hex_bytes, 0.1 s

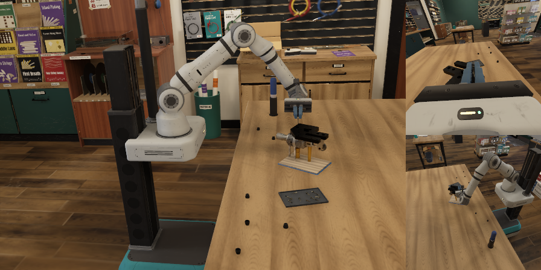R 342 561 1528, -20 11 -97, -98 -1 20, 6. Base. Camera 758, -3 38 93, 100 7 0

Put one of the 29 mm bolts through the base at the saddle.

7C48017EC7FF82A7F9FFF800800800
